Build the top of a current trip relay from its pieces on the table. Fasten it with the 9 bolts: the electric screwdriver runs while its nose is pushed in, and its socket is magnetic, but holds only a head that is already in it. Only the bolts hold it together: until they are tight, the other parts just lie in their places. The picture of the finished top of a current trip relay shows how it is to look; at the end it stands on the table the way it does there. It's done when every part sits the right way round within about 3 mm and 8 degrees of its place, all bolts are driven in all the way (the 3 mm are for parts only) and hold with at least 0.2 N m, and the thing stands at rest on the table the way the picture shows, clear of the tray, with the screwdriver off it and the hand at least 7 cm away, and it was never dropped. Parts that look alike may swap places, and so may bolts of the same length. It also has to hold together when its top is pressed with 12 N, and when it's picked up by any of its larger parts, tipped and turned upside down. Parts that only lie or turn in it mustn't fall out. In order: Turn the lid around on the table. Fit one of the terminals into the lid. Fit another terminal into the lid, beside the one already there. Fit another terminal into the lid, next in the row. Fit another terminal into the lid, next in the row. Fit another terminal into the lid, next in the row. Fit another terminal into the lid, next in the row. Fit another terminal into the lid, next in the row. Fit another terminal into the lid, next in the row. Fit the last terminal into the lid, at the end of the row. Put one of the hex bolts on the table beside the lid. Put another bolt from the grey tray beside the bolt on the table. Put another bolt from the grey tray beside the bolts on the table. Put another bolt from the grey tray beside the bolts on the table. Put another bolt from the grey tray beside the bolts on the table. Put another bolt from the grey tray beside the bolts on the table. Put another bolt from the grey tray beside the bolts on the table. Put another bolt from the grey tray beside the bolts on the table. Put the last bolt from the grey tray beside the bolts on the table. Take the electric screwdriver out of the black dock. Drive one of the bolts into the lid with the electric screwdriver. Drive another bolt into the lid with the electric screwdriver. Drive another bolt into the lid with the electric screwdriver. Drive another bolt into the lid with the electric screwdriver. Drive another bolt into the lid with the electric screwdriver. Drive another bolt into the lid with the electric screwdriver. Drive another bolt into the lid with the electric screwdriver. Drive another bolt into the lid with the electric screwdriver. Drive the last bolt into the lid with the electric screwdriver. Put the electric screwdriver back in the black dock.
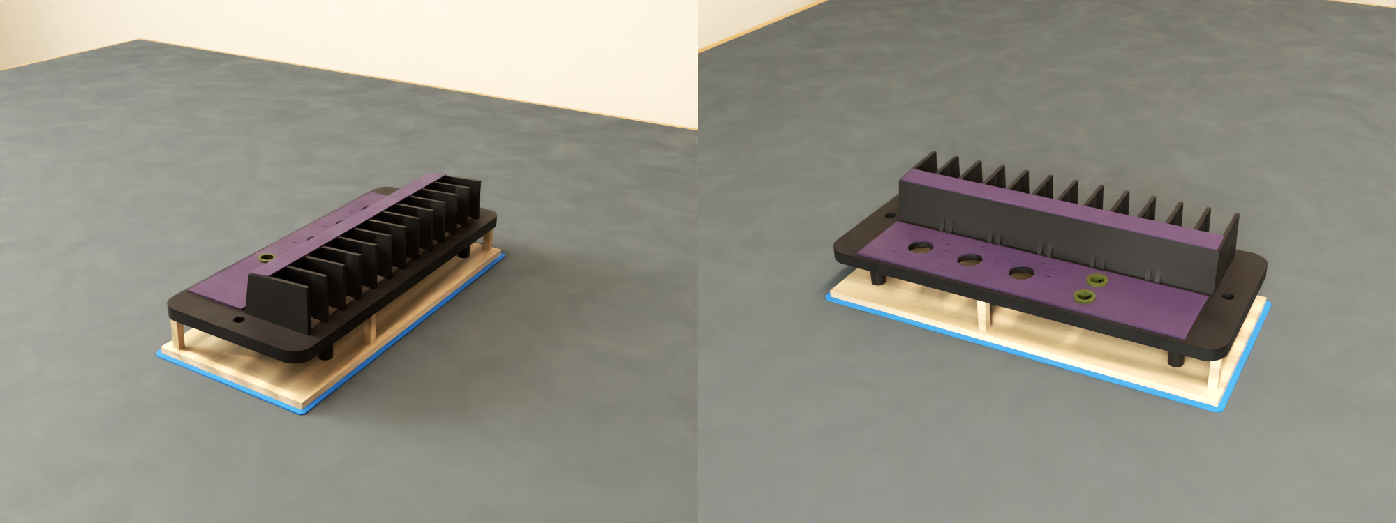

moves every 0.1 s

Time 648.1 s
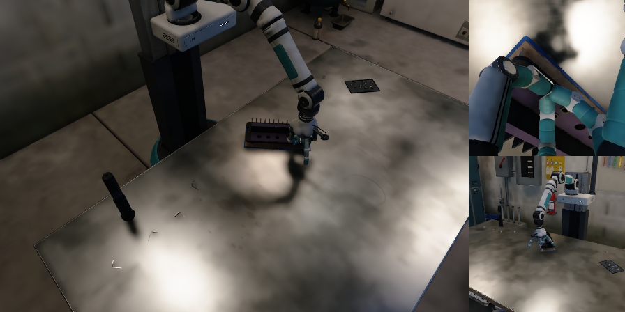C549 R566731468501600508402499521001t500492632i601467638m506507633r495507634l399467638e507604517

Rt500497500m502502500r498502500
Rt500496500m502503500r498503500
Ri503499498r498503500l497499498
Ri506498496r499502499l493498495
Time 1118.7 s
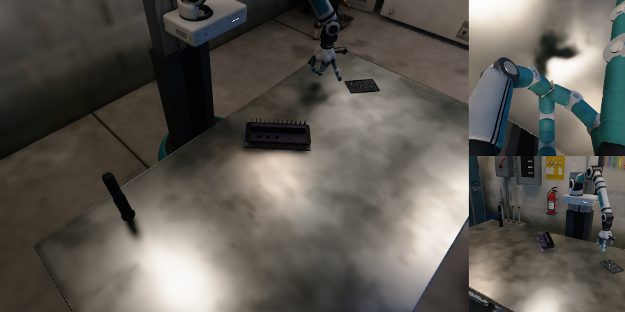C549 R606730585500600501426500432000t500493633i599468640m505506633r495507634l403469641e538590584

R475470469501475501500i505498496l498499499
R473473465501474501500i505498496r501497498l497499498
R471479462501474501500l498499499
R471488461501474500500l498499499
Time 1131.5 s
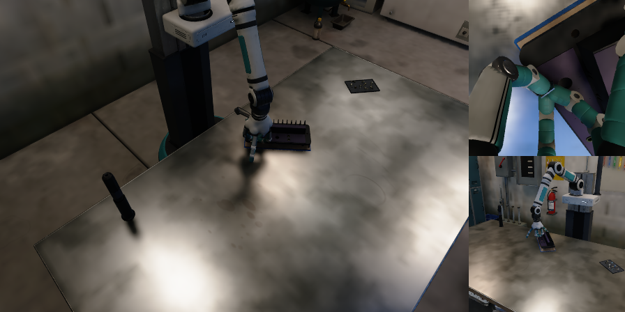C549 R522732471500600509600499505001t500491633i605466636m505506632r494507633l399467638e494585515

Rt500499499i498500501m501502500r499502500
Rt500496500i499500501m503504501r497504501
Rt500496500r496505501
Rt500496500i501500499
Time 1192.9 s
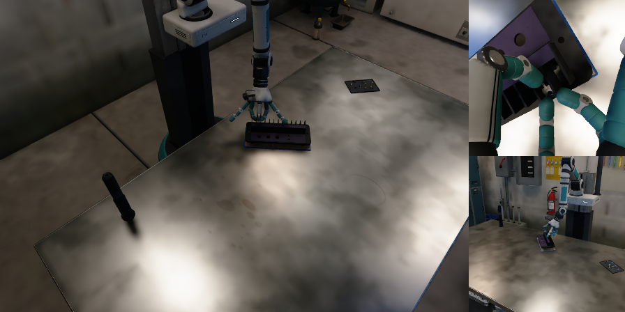C549 R524727493496587450506550586023t500480632i613463629m511516633r488516633l389464631e510573538

R499497496494500500500t500499500m501501500r499503500l498499498
R499496495t500496500m503504500r497505500
R498496495t500494500m504505499r496506500
R498497495m505505499r496505500l499500499
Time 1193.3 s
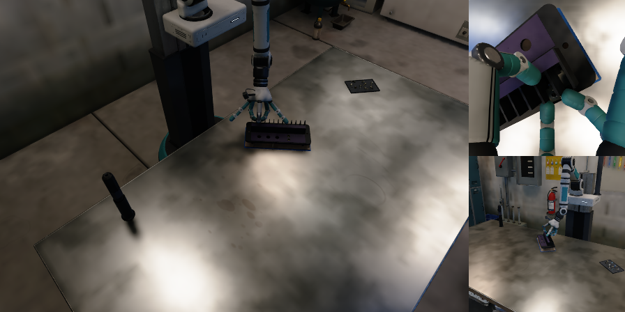C549 R524726491496584446506555584036t500475633i613463629m515522633r485522633l387463629e511573538

R498498498t500496500m504504499r497503500
R499498501m502502500
R500497502t500502500m500499500r500499500
R501493503t500503500m497496500r503496500
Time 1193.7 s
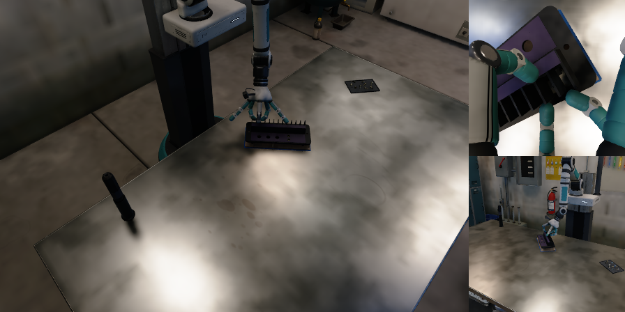C549 R524725491496584446506555584041t500473633i613463629m518524632r483523633l387464629e511573538

R502488505
R504487505504500500500t500501500m499500500r500499500
R505490504508500499500t500504498i499501501m498498498r502497498l502501502
R506491503511500499500t500508496i495502504m496495497r504495496l506502505
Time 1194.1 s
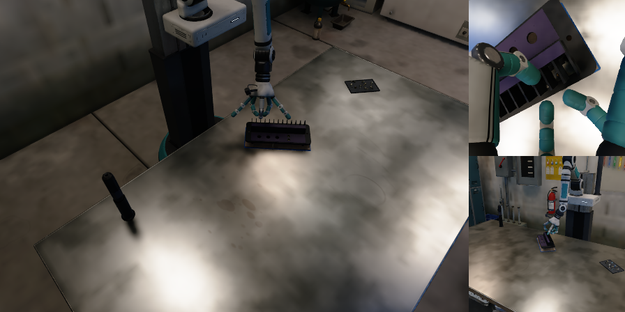C549 R526720493497588452506548587033t500477632i612464630m515521632r485520632l388464630e508568541

R506492504512500499500t500508495i493502506m496494496r505494495
R507492504512500499500t500497502i502499498m500500502r499501502l498499498
R507492503511500499500r498503503l496498496
R506493502509500499500
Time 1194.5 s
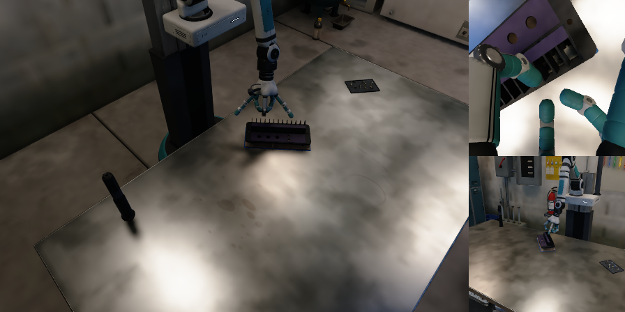C549 R529717495497594467507533594030t500477632i612464630m514519632r486519632l388464630e503564542

R506494502508500499500m501501501
R505495503508500499500
R503497502506500499500
hold
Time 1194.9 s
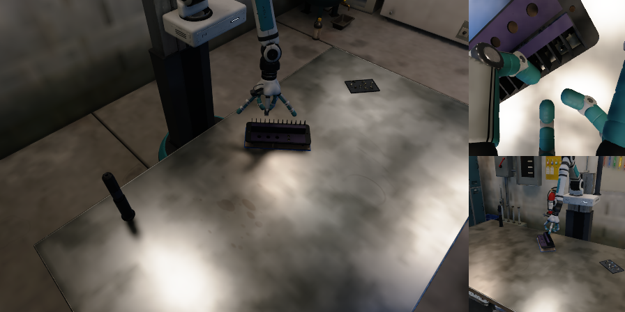C549 R532716496498597475507525597032t500476633i613463629m514520633r486519632l388463629e502563541

hold
hold
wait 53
B500501500
B500506500
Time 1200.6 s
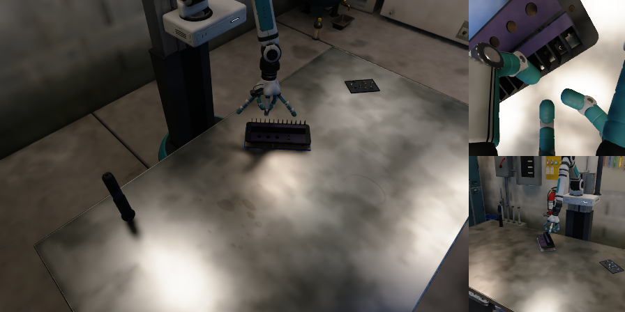C549 R532716496498597476507524597032t500476633i613463629m514520633r486519632l387463629e502563541

B500514500
B500523500
R501499502 B499531501
B499538501
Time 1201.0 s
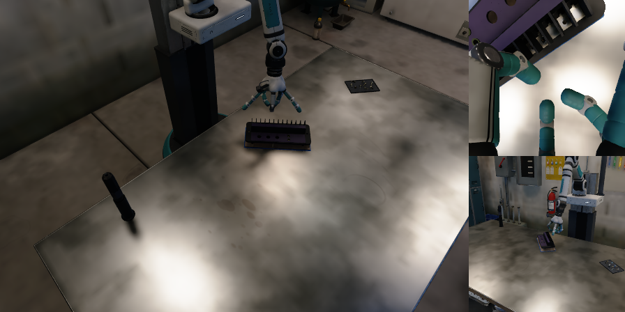C549 R539716504498597476507524597032t500476633i613463629m514520633r486519632l387463629e508563548

B499545501
B499551501
B499556501
B499560501
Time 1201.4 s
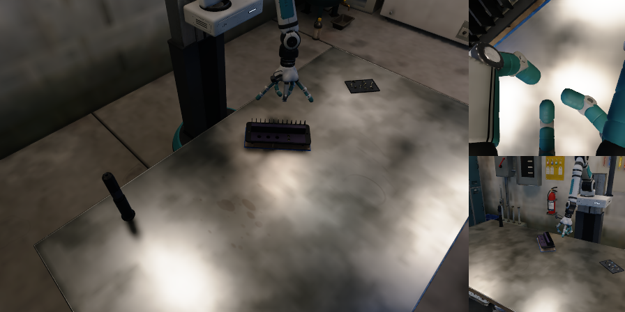C549 R554716521498597476506524597032t500476633i613463629m514520633r486519632l387463629e522563563

B499564501
B499566501
B499568501
B499568501
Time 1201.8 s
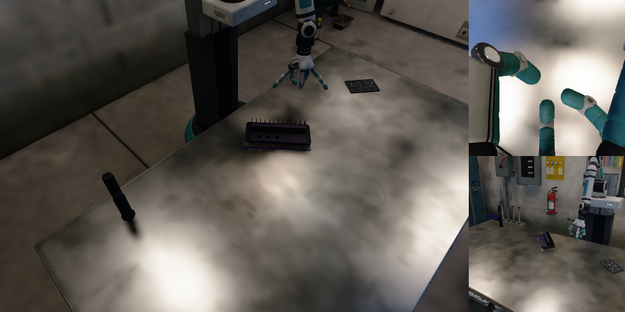C549 R571716540498597476506524597032t500476633i613463629m514520633r486519632l387463629e541563584

B499568501
B498566501
B498563501
B499558501
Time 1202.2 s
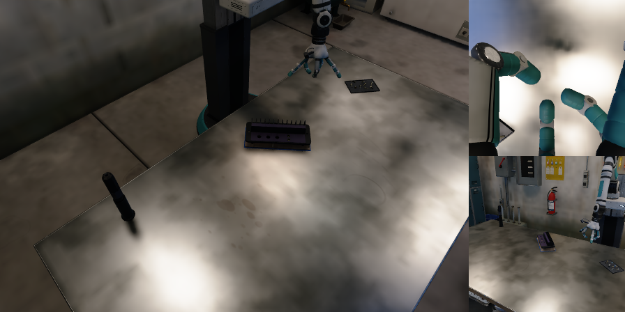C549 R591716561498597476506524597032t500476633i613463629m514520633r486519632l387463629e560563605

B499553501
B499548501
B499542501
B500535500
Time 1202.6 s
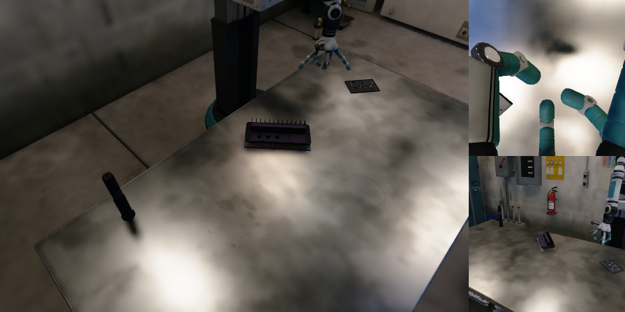C549 R606716578498597476506524597032t500476633i613463629m514520633r486519632l387463629e574563621

B500527500
B500519500
B500510501
hold
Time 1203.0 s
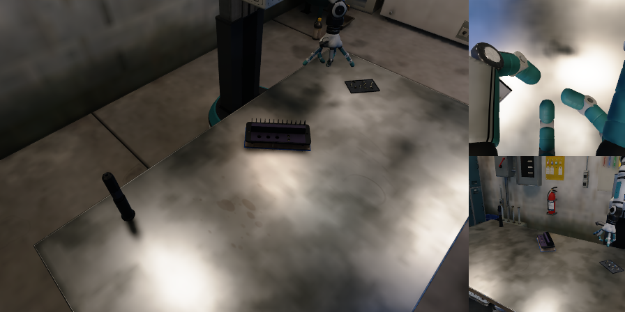C549 R611716583498597476506524597032t500476633i613463629m514520633r486519632l387463629e580563627

hold
hold
hold
hold
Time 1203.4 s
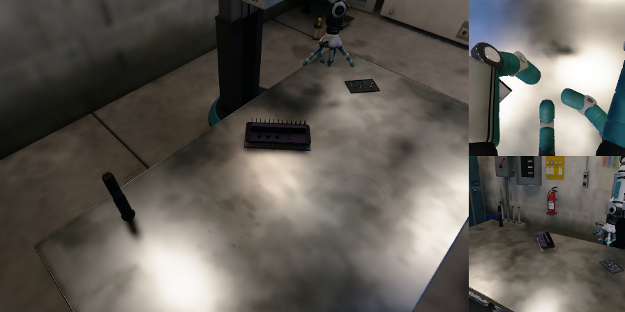C549 R611716583498597476505524597032t500476633i613463629m514520633r486519632l387463629e580563627

hold
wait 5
R500499500
R504498498501499500500
R510496496501498500500t500502500m499499500r501499500
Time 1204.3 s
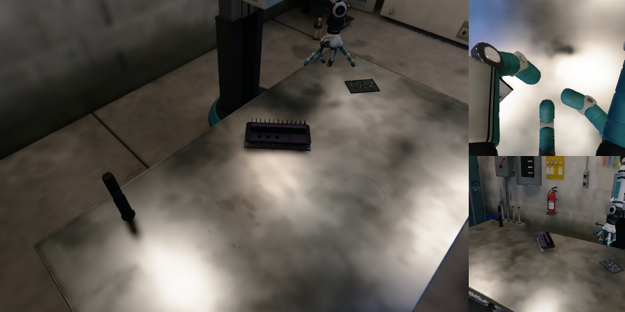C549 R612716583498597476505524597032t500476633i613463629m514520633r486519632l387463629e580563627

R520493493502496500500t500502499i499500501m499499499r501499499l500500501
R529491490504494500500t500506497i497501503m497496498r503496498l503501503
R538488488505493500500t500509494i494502505m495493495r505493495l505502505
R543486487505492501500t500510493i493502506m494492494r506492494l506502505
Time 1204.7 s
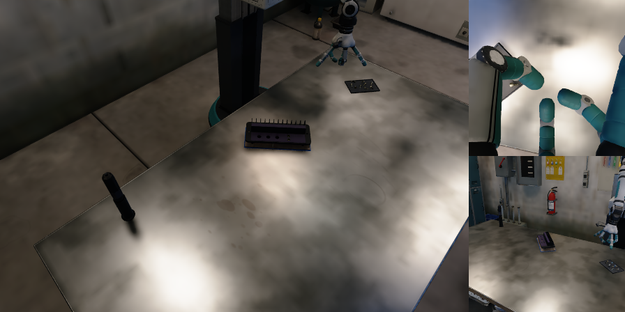C549 R626712578500598482496518598020t500483629i609464633m511515630r489515630l390464632e583565627

R545485487505491501500t500513491i494502505m492489491r508489491l506502505
R545485487506491500500t500508496i494502505m495492495r505493495l506502505
R545485486506491500500t500508496i494502505m494492495r505492495l506502505
R544485486506491500500t500505500i494502504m495495498r504495499l506502504
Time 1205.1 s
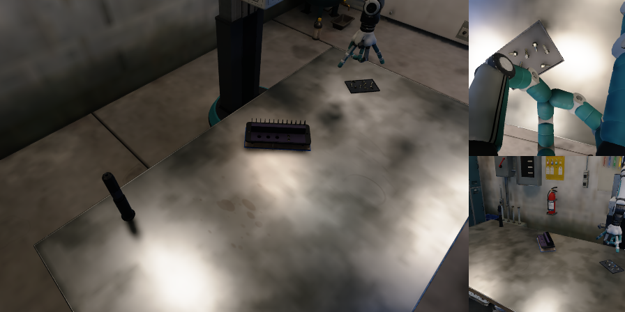C549 R646706573500600490483510598000t500493623i603466638m506506625r494506624l397466638e589571626

R543486486505492500500t500503501i495502503m496497499r504497500l506502504
R543487487505492500500t500491509i511497490m503507508r497507508l489497491
R539487489505492500500l488496491
R534488491504494500500i512496490
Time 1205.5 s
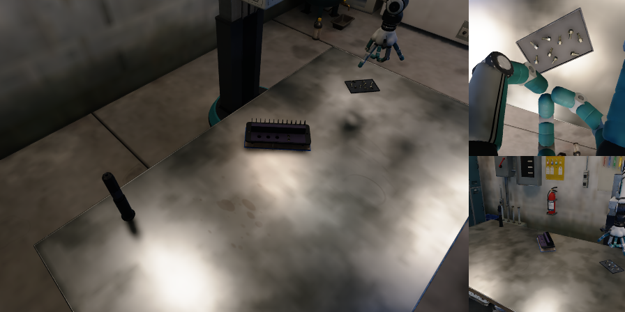C549 R663701569499600497472503596009t500488630i607465634m508510631r492510630l392465634e595581623

R524490493503496499500l495498495
R515492496502497499500
R506495497
R501498499l499500499
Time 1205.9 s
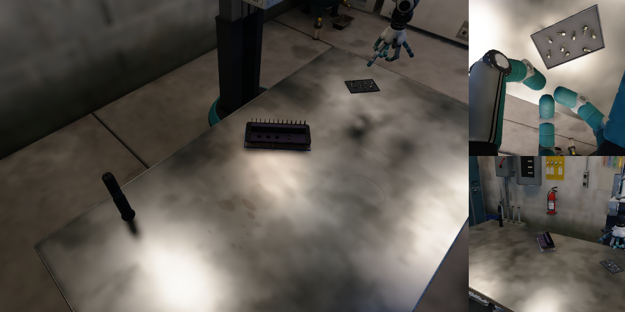C549 R671698567500600500468500595015t500484633i612464629m509513633r491513632l387463629e598587621

R499499500i501500500
hold
hold
hold
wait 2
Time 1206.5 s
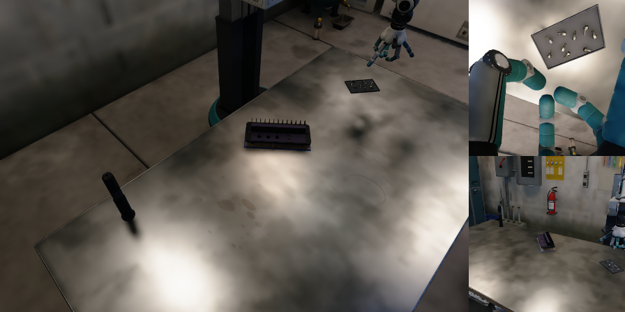C549 R671698567500600500468500595015t500484633i613464629m509513633r491513632l387463629e598587621

hold
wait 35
R499500500500504500500
R498502501500510500500
R498505502500519500500
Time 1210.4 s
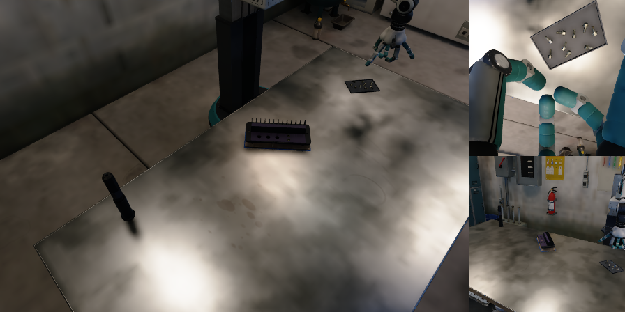C549 R671699568500600500478500597015t500484633i613464629m509513633r491513632l387464629e598587621

R498508503500528500500t500499500m501501500r499501500
R499511504500536500500t500497500m501502500r499502500
R499513505500540500500
R499513505500541500500m501501500
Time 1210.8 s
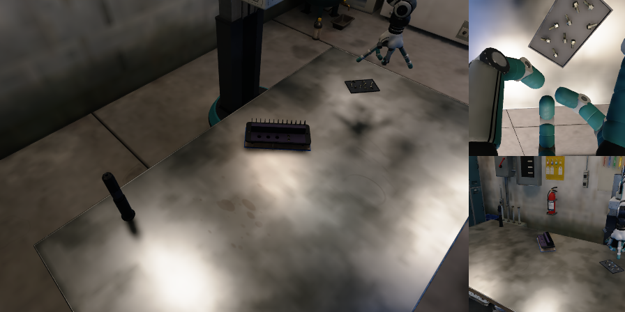C549 R671704569499600500531500595019t500482633i613464629m510514633r490514632l387464629e600589621

R498513504500542500500r499501500
R498513504500542499500
R498514503500542499500m501501500r499501500
R498513503500542500500t500498500m501502500r499502500
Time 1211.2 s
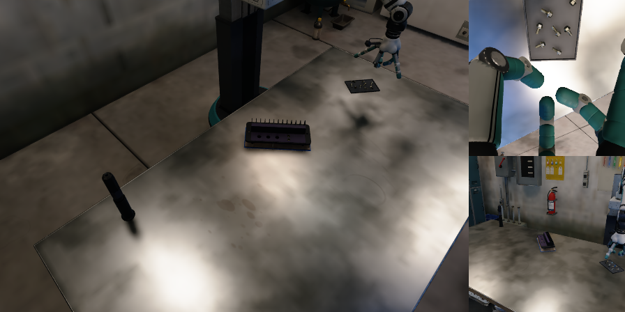C549 R670710571500600500575500566020t500481633i613464629m511515633r489515632l387464629e601591621

R499513503500542500500
R500512504500542500500
R500513505500542500500m501501500
R499513505500542500500
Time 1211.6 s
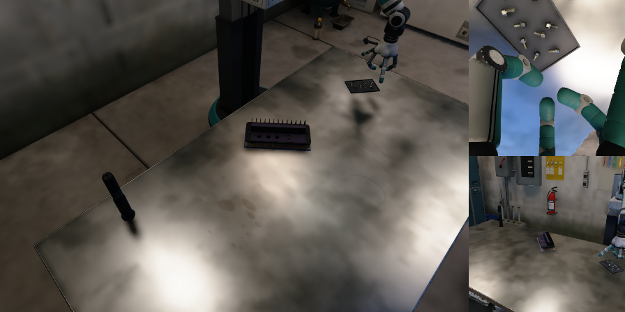C549 R671716572499600500600501509024t500480633i613464629m512516633r488516632l387464629e602595621

R498513504500542499500t500499500r499501500
R498514504500542499500t500498500m501502500r498502500
R499514504500542500500
R499513504500542500500
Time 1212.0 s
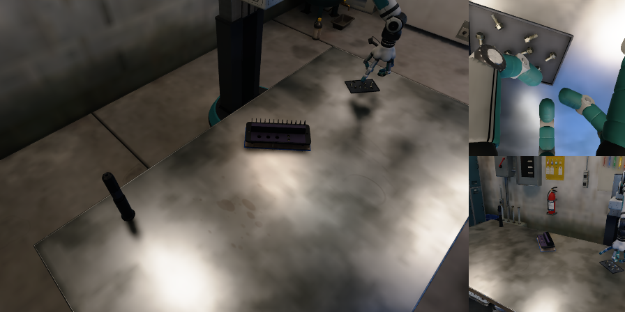C549 R670722574500600500586500450028t500478633i613464629m513518633r487518632l387464629e604598621

R499512503500542500500
R498513504500542500500t500497500m502502500r499502500
R498513505500542500500
R498513505500542499500
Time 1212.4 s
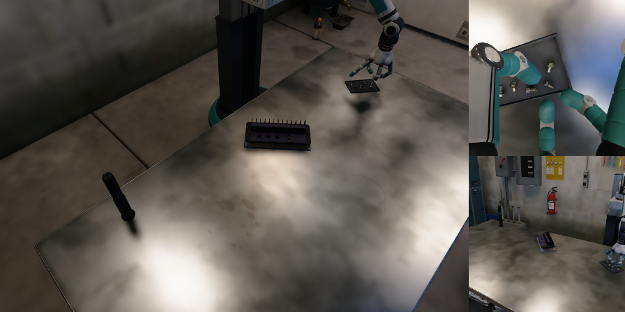C549 R670729576499600500533500406033t500475633i613464629m514520633r486520632l387464629e605601621

R499513504500542499500r499501500
R499512503500539500500
R499510503500535500500
R499507503500527500500
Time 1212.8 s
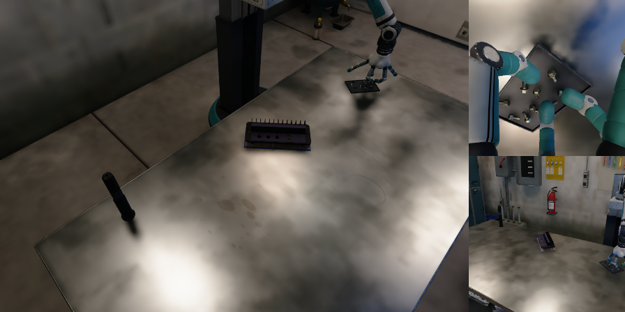C549 R670734577499600500479500402034t500475633i613464629m515520633r485520632l387464629e606605621

R499504502500519500500
R499502501500510500500
hold
hold
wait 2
